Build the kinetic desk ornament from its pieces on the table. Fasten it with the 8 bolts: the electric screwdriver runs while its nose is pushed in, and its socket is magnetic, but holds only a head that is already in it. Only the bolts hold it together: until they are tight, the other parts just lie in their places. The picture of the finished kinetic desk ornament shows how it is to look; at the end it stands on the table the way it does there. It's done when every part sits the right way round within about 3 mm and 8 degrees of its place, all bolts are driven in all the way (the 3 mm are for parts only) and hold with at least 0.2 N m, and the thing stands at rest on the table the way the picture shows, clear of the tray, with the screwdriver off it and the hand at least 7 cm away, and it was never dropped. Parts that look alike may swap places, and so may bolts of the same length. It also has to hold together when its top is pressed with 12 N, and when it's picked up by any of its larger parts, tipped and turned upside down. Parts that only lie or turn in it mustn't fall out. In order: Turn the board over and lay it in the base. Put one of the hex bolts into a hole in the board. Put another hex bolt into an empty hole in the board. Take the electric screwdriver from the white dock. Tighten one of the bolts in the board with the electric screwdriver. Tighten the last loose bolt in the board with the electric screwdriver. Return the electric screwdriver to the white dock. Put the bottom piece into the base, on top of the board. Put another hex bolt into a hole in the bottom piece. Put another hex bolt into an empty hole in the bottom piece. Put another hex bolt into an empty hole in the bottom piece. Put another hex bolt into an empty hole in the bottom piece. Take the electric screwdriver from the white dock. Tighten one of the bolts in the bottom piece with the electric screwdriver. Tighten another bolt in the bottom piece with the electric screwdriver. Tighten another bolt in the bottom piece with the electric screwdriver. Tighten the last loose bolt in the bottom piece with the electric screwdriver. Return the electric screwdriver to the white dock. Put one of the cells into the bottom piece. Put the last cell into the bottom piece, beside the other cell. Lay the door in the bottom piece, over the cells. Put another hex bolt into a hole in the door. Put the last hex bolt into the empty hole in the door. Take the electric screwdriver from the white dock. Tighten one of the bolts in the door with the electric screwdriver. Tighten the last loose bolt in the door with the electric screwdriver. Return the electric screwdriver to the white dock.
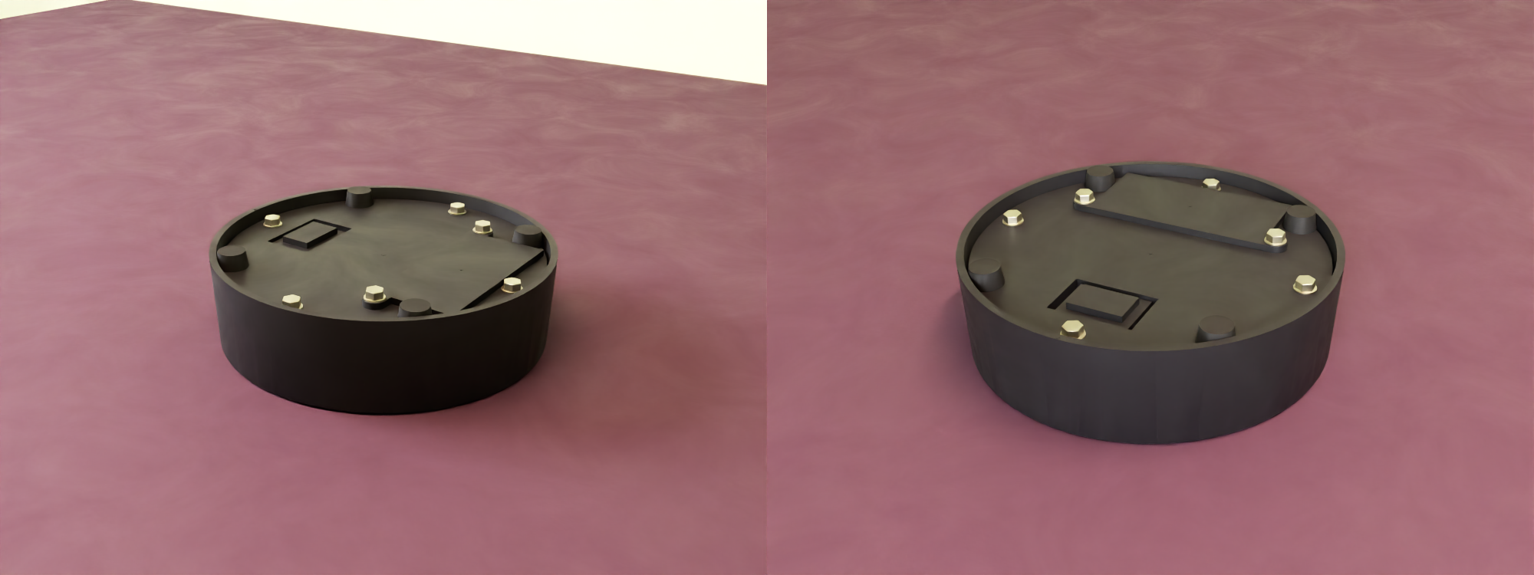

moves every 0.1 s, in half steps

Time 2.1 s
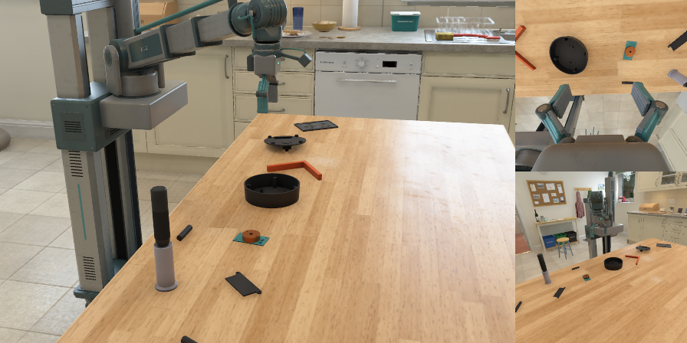C520 R501587610500600499476499403096e487537629

hold
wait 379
R499500496496494503496
R496500489491484506500
R492502479483472509491
R489502472476460513500
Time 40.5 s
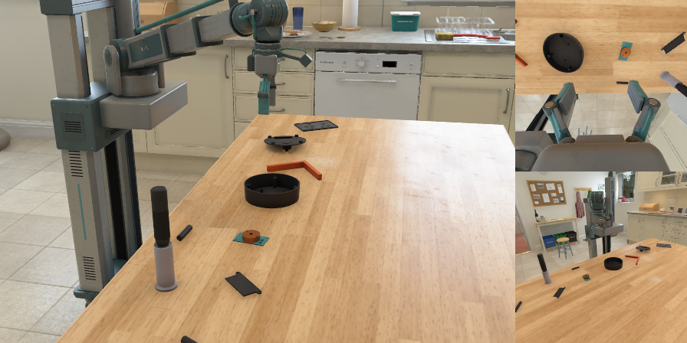C520 R500587608497600494484494401087e487537630

R488504466471452518494
R487506462467444522500
R484512458466442527494
R484516458465440531500
R484520456466440535495
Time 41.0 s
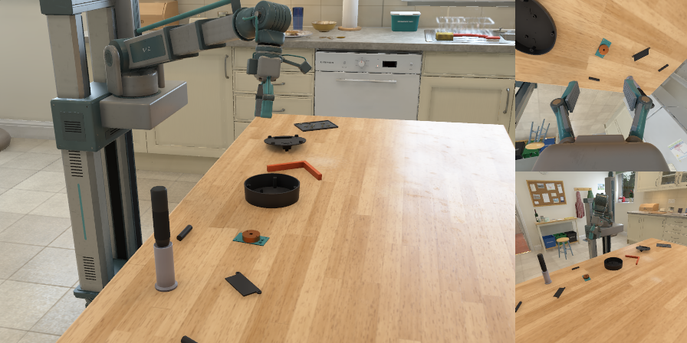C520 R498589601489595472522474406071e489541635

R484524456466440539500
R483530454469442540495
R483538454469444544500
R482548457472446546496
R482560457473448550500
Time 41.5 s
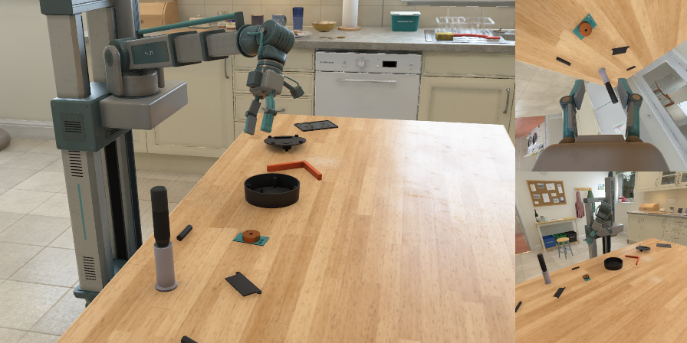C520 R495596592479583448562470428057e490552640

R482572457475450551500
R484586458475454553500
R487598462477458551500
R488608466480464546500
R487614472483470540500
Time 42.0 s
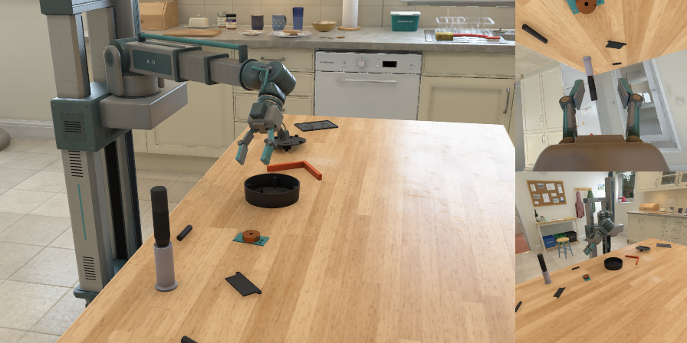C520 R492613585472565429587486453057e491574643

R490616479488478533500
R493618485491482526500
R498616488492488522500
R500616490495490515500
R501616492496494511500
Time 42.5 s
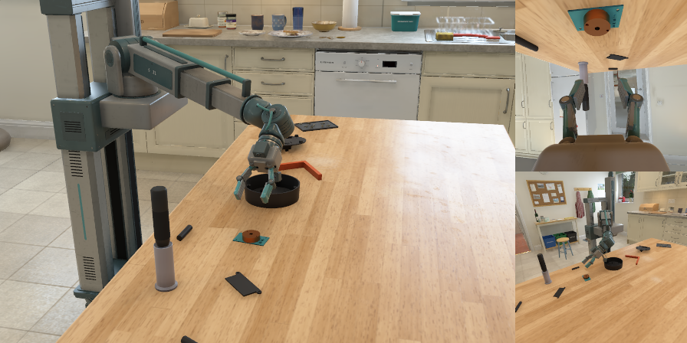C520 R491635582470556423593498462057e491598644

R499608494498496509500
R497596496
R498576498
R500556500
R500536500
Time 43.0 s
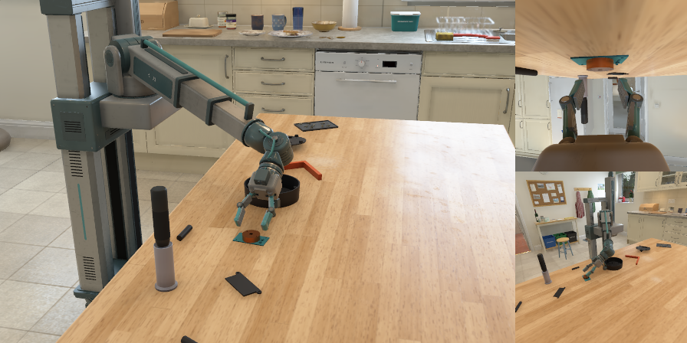C520 R491651581469554422593500464057e492614644

hold
hold
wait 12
R500502502
R499504504
R499510504
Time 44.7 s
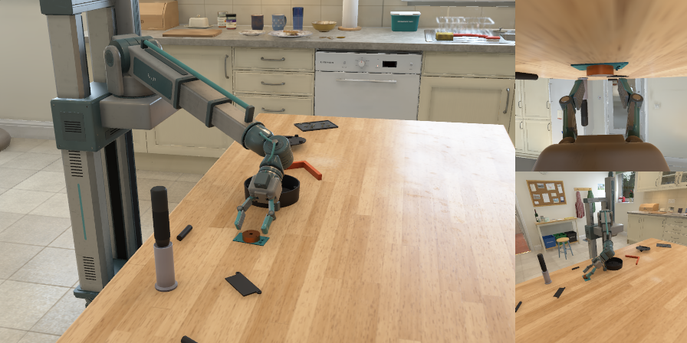C520 R491653581469554422593500464057e492616644

R499516504
R500520502
R500520500
R502514500502500498500
hold
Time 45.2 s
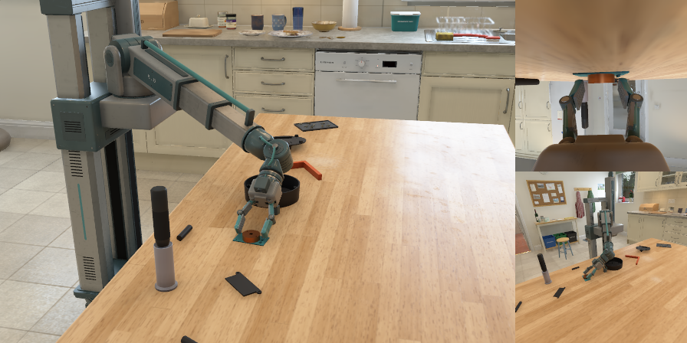C520 R491656582469554422593500464057e492619644

hold
hold
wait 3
R500500500500500500479
hold
hold
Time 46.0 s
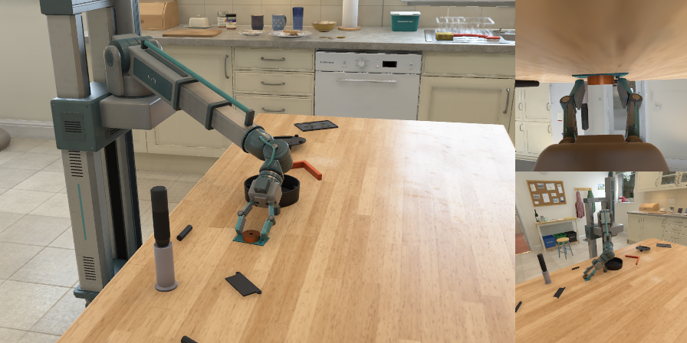C520 R491656582470555422593499463050e492619644

hold
hold
hold
hold
R500496498500498500490
R500490498
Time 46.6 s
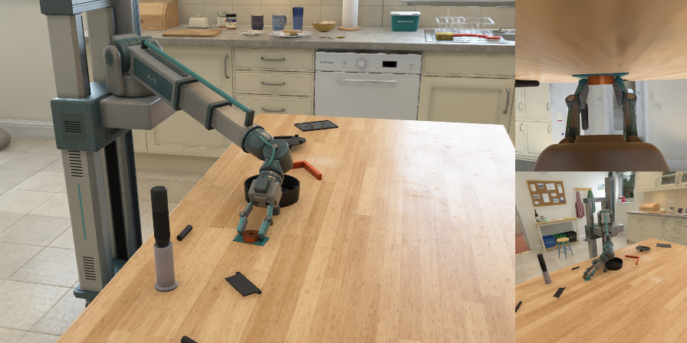C520 R491656582470555422593499464043e492619644

R500482500
R500478500
R500482502
hold
hold
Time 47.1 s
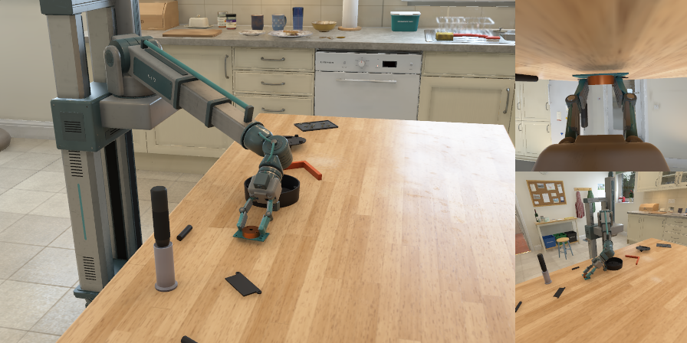C520 R491653582470555422593500464043e491616644

hold
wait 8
R500496498508500497500
R500494498515500493500
R497492496526502489500
R497490494534500488500
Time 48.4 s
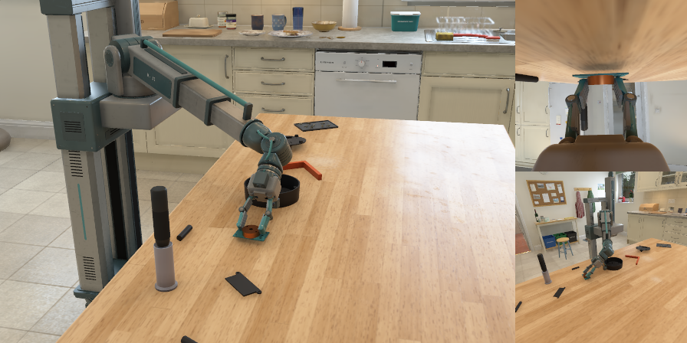C520 R491653581472561426593499464043e491613642

R497490494540500485500
R497488492544500484500
R499488494545500482500
R499490494547500481500
R499490494549500481500
